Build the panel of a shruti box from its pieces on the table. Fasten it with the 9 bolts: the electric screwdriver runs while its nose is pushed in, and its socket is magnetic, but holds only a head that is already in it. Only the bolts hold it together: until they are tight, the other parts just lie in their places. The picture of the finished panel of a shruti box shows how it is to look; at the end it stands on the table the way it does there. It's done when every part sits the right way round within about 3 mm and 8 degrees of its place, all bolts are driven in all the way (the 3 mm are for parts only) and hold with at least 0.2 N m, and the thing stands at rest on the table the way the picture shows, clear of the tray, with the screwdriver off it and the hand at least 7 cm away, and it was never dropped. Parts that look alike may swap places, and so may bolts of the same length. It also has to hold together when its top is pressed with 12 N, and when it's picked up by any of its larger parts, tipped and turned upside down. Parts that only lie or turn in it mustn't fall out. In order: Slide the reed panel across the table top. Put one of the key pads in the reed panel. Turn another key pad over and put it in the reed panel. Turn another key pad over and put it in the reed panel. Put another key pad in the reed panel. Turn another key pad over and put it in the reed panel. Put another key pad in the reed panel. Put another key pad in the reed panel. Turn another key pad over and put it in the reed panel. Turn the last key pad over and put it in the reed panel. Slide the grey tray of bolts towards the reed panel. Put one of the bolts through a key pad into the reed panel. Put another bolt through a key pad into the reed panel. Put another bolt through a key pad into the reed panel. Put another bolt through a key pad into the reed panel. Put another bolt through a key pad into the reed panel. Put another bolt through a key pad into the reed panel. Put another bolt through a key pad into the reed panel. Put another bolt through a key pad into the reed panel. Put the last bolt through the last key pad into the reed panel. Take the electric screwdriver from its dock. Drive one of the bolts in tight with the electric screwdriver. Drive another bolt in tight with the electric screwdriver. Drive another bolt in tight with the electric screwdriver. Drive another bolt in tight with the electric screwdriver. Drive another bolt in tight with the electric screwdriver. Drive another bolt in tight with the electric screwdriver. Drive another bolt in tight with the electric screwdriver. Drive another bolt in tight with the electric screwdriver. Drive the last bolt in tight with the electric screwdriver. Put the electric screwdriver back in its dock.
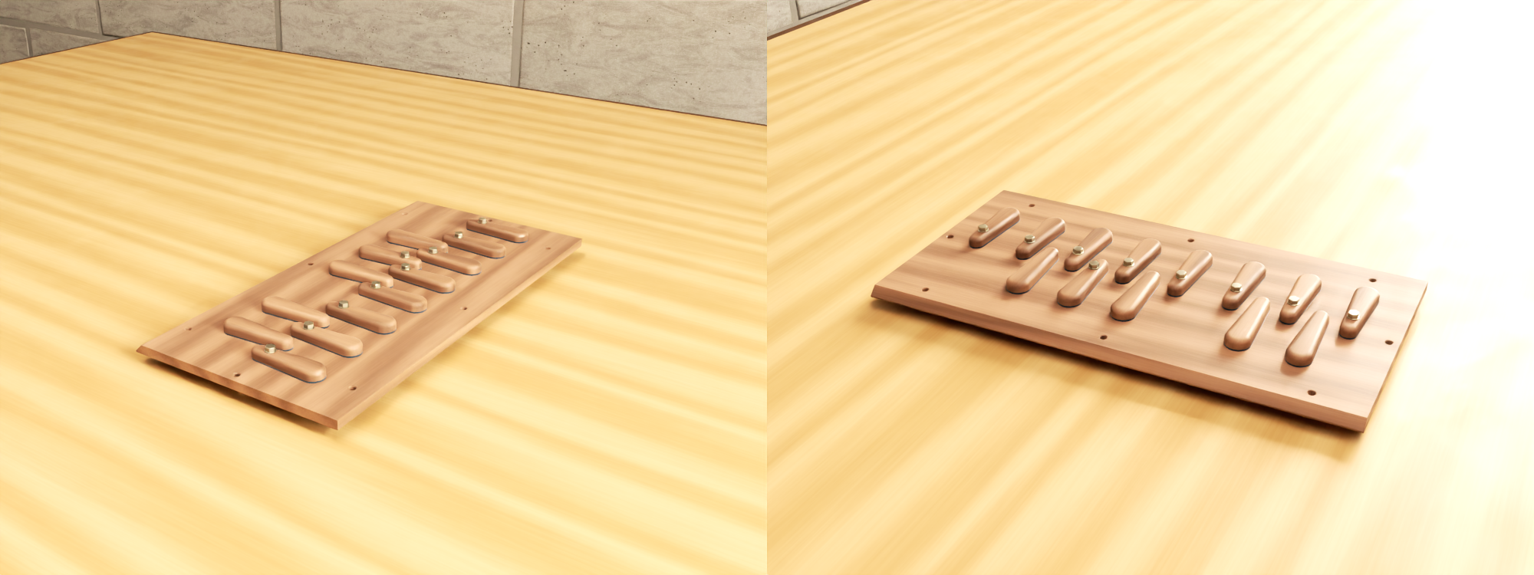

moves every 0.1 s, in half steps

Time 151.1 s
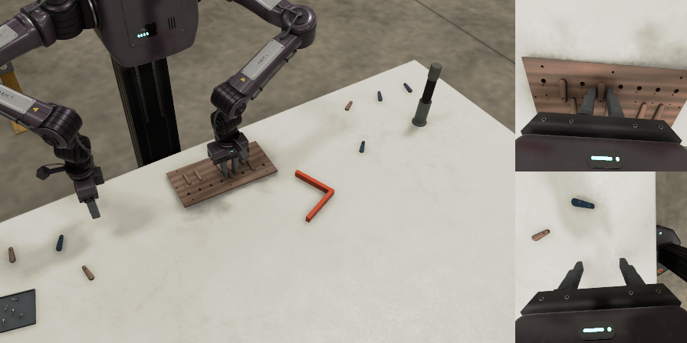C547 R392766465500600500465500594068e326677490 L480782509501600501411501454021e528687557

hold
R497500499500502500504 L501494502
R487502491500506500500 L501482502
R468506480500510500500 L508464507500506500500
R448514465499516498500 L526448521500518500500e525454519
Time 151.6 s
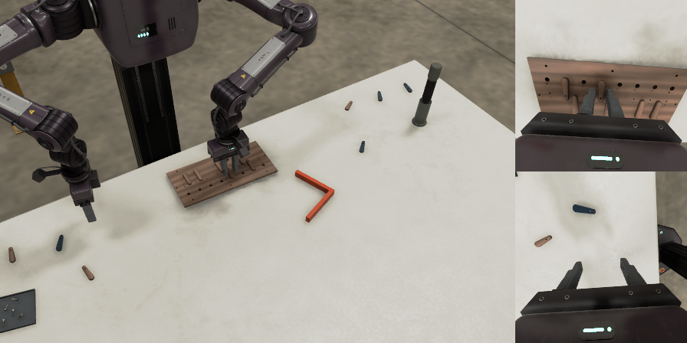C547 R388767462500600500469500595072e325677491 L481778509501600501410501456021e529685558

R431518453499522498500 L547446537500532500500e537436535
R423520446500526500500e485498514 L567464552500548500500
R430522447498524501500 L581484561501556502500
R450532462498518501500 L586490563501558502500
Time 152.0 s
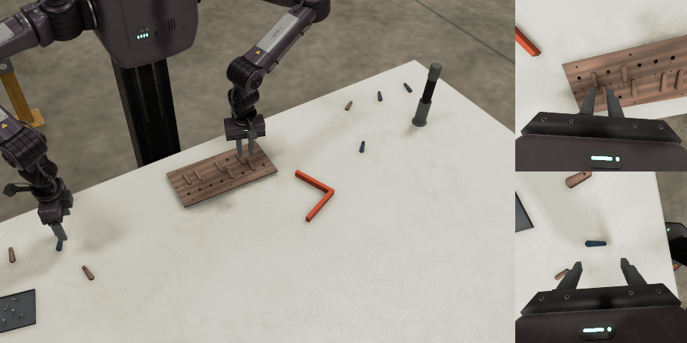C547 R373772450501600500486500599072e320676495 L494770519500600500401500488021e539673571

R468540480498512501500 L585492566501560502500
R485534492 L584488564500560500500
R496526500 L584490564500560500500
R501512502500500500500 L583490562500560500500e514484589
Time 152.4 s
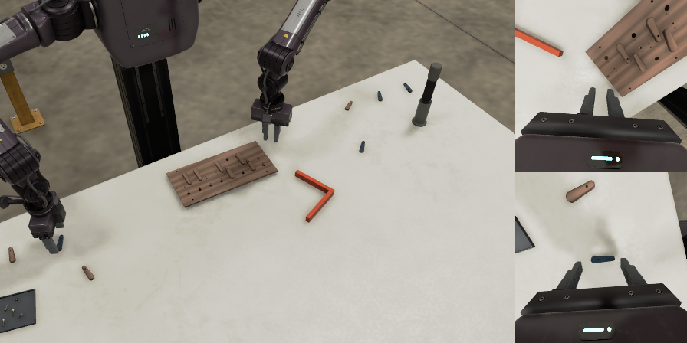C547 R368780447500600500492500600072e321678495 L513768533499600500406500533021e546670593

Re506502495 L581490561502560499500
L581492558500558500500
L569494551500550500500
L549492536500534500500
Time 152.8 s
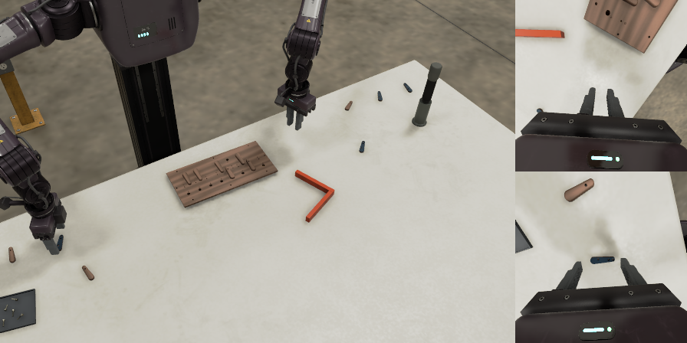C547 R369780447500600500492500600072e321678495 L530766545499600499428500569021e546670612

L528498522500520500500
L513498509499510498500
hold
hold
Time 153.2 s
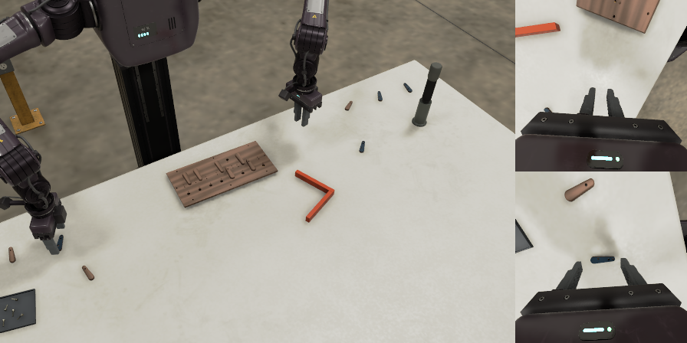C547 R369780447500600500492500600072e322678494 L534766548499600499435500576021e546670616

hold
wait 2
L498500501
hold
hold
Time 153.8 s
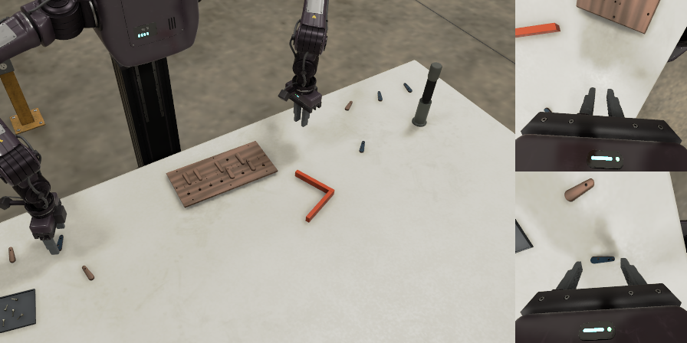C547 R369780447500600500492500600072e322678495 L534766548500600499435500576021e546670616

hold
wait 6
R499506503
R498514505
R498516505
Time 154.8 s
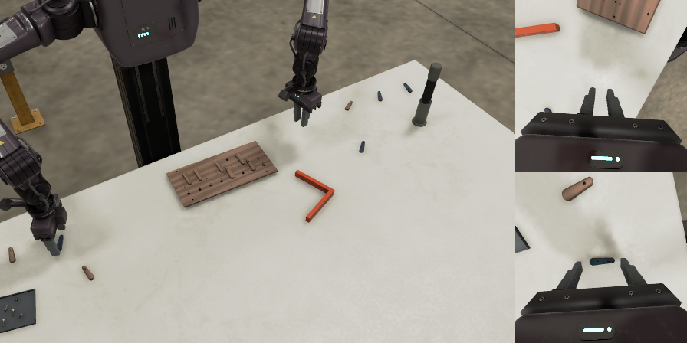C547 R368782448500600500492500600072e322678494 L534766548500600499435500576021e546670616

R497516504
R497516504
R500512504
hold
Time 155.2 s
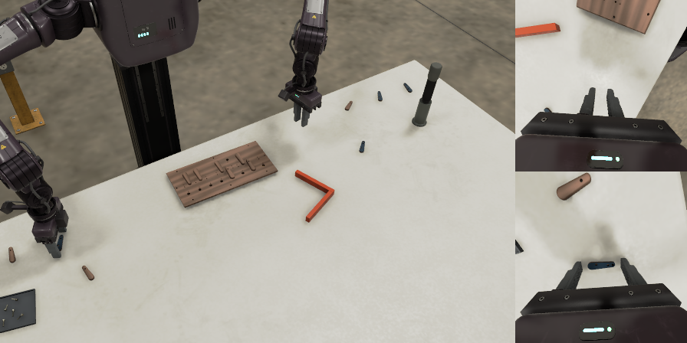C547 R368785448500600500492500600072e322679494 L534766548500600499435500576021e546670616

R501500502
R501500502501500502460
R499500503501500502460
R498498501500500500460
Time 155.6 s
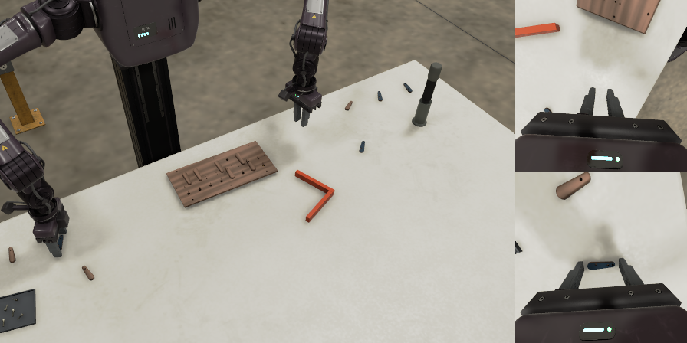C547 R368786448499600501492499600058e323680493 L534766548500600499435500576021e546670616

R498498501500500500460
R501498502500500500460
R501498502500500500490
R499498503498500501490
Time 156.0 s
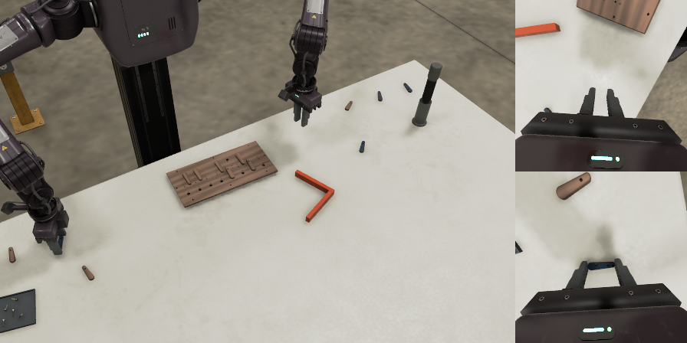C547 R368786448499600501492499600050e323680493 L534766548500600499435500576021e546670616

R499498503497500499490
hold
hold
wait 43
R500496500
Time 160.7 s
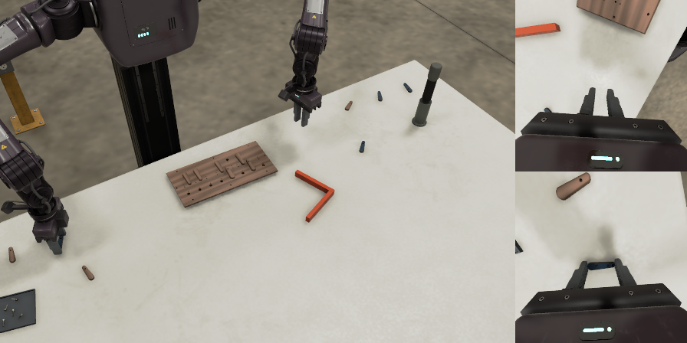C547 R368786448500600500492500600050e322679494 L534766548500600499435500576021e546670616

R500484500
R502466504502500499500
R511442510503500496500
R531430518501500488500
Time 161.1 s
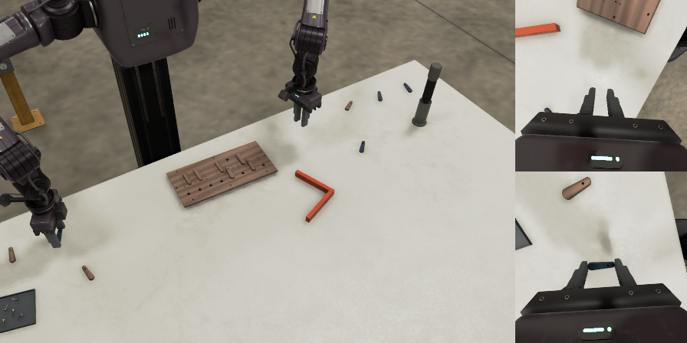C547 R370776449502600501492500600050e321678495 L534766548500600499435500576021e546670616

R561446535505498473500
R586468550508498461500
R597478553508498456500
R597480553508496456500 L497498499501498502511
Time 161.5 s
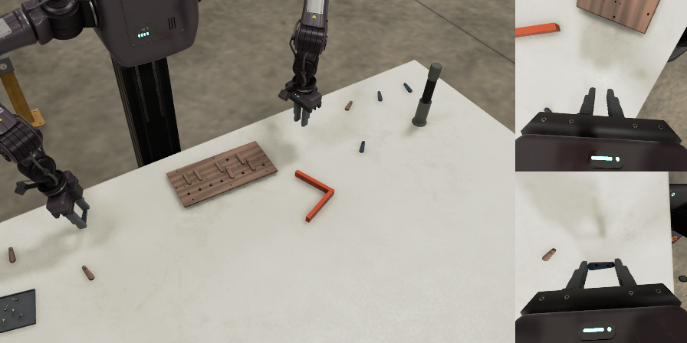C547 R389769459530595505490497599050e316676500 L534766548499600499435500576021e546670616

R597478553508496456500 L488496493499494512500
R597476553508498456500 L473494480497486521500
R595478554505498455500 L449488463497472539500
R593478550505498455500 L427482446498462556500
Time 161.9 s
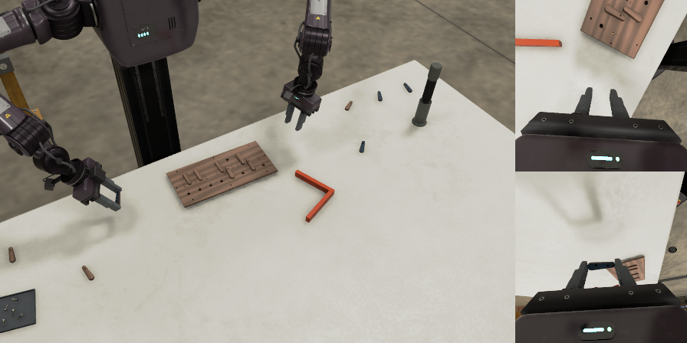C547 R410764471559580511487496599050e314675503 L526764541477597496425485565032e546670614

R593476550505498455500 L420478436502458568500
R594476552506498457500 L419476433506458573500e502514459
R592474553505498455500e515516481 L416472432511462574500
R591472551505500455500 L417468434514464575500
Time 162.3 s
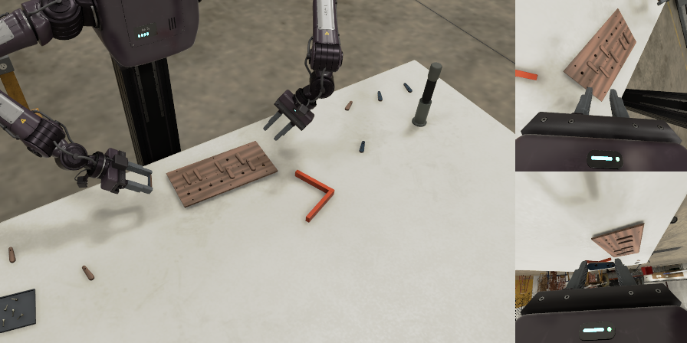C547 R431758482581557515484497599050e316678501 L508758526432572488430440539032e547673605

R591472551505500455500 L417468434520468577500
R592476553505500455500e540542463 L420468434525474579500
R590474552505500455500 L421466434528480577500
R587472551505500455500 L424470439529484575500
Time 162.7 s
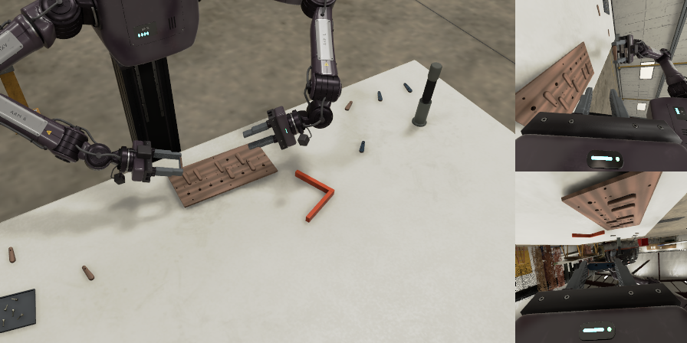C547 R451753493595526517482498598050e323686494 L490751511405526483472405513032e545687594

R582474549505500460500 L430474452526490563500
R573476545504500462500e562564472 L440480467518496547500
R554482534502500472500 L444488476508498525500
R533490522501500484500 L447494483502498508500
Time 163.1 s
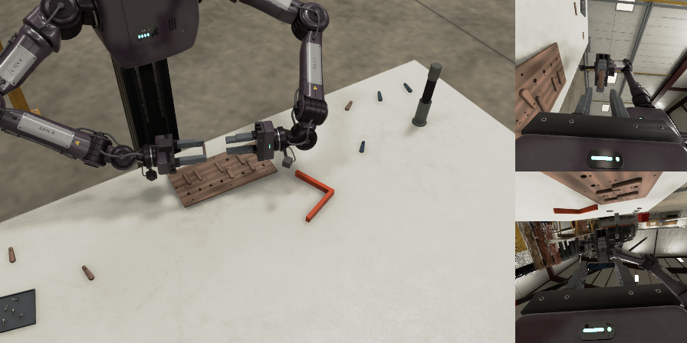C547 R466748501598503518482500598050e335699489 L477748504402500482500400501032e539702588

R512494512501500493500 L455494489
R503498505 L468498493
L483500497
hold
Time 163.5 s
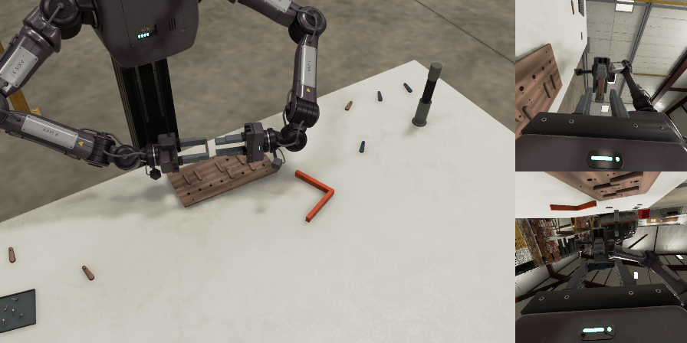C547 R467748502598501518482500598050e337701489 L472748502402500481500400501032e537705588

hold
hold
hold
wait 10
L491498500502500499500
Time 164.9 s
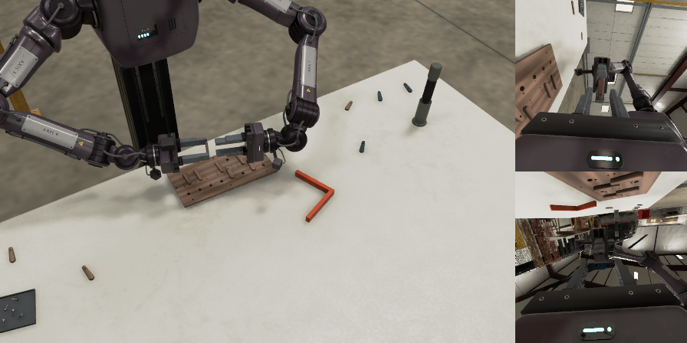C547 R467748502598501518482500598050e337701489 L472748502402500481500400501032e537705588

L479500499
L475500499
L475498499500502500500
L479498499
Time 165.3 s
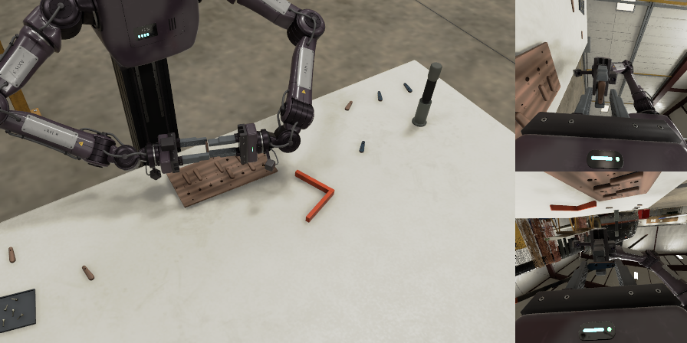C547 R467748502598501518482500598050e337701489 L467748501402500482500400500032e536707587

L484500499
L491500500
hold
L498498501500500500468
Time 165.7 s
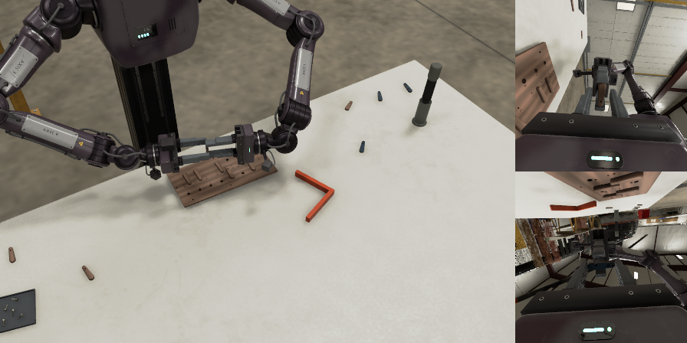C547 R467748502598501518482500598050e337701489 L465748501402500482500400500032e536708586

hold
hold
hold
hold
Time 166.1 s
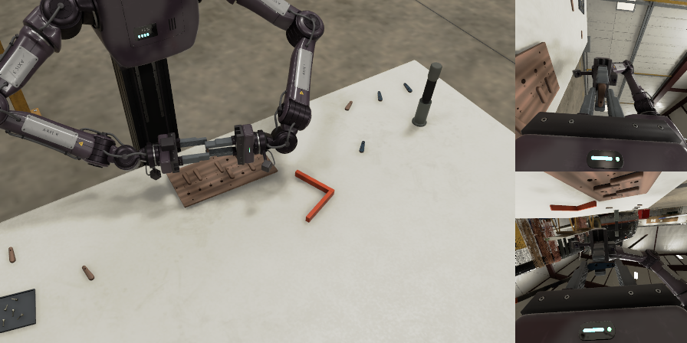C547 R467748502598501518482500598050e337701489 L465748501402500482500400500021e536708586

hold
hold
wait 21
R498498501499500498518
hold
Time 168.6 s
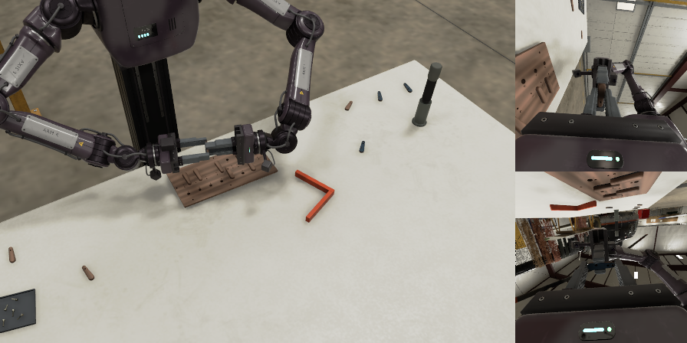C547 R467748502598500518482500598050e337701489 L465748501402500482500400500013e536708586

hold
hold
hold
R499500503
